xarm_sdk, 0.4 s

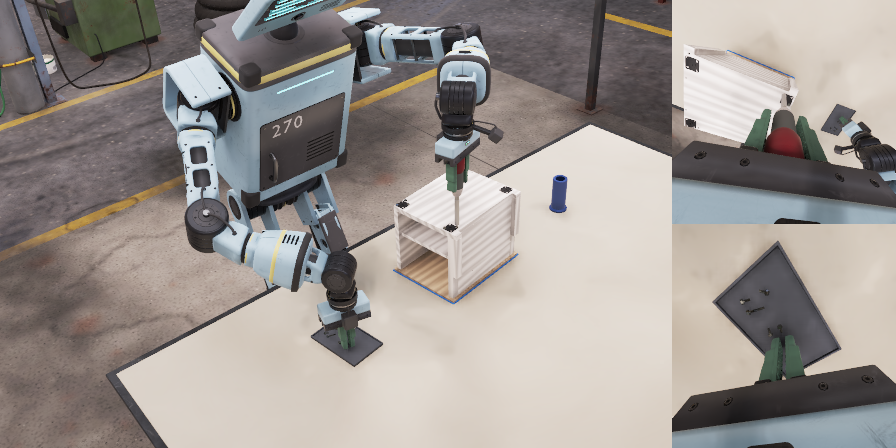R 537 -220 19, 0 0 -100, 26 97 0, 6. L 570 97 331, -2 0 -100, 26 -97 0, 36. Base. Camera 1652 -916 1272, -69 44 -57, 59 80 -10
right.set_servo_cartesian([537.2, -219.9, 18.5, -180.0, 0.1, 165.0])
right.set_gripper_position(50)
left.set_servo_cartesian([570.4, 97.0, 331.2, -179.8, 0.9, 15.1])
left.set_gripper_position(276)
base.move(0.0, 0.0, 0.0)

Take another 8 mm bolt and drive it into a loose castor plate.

right.set_servo_cartesian([534.9, -219.0, 14.8, -180.0, 0.2, 165.1])
right.set_gripper_position(63)
left.set_servo_cartesian([570.7, 96.2, 329.0, -179.9, 0.9, 15.1])
left.set_gripper_position(199)
base.move(0.0, 0.2, 0.0)
